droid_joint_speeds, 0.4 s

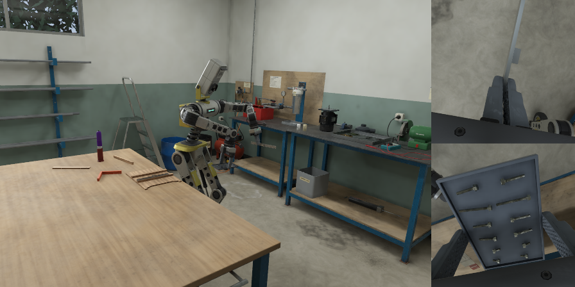R joints 97 52 -116 111 -93 79 0, 384 -258 93, -9 -15 -98, 85 -52 0, 96. L joints 79 68 -91 129 -118 74 61, 399 246 130, 33 -2 -94, -7 -100 0, 4. Torso joints 393. Base. Camera 1265 -1900 708, -49 84 -25, 86 51 3

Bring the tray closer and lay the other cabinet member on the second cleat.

[0.02, 0.19, -0.03, 0.11, -0.04, 0.03, 0.06, 0.23, 0.00, -0.21, 0.02, -0.12, 0.03, 0.03, -0.05, 0.99, 0.000, 0.056, -0.004, -0.305]
